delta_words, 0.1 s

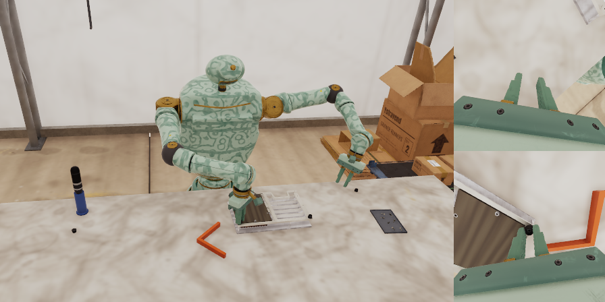R 92 947 1152, 1 100 -1, -56 0 -83, 15. L 564 942 1431, -29 94 -18, -74 -10 67, 28. Base. Camera 1013, 2 49 87, 100 -4 0

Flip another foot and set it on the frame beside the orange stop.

R right 0 close 15 L right 33 down 7 away 13 tipaway 4 ccw 2 tipright 6 B500500500
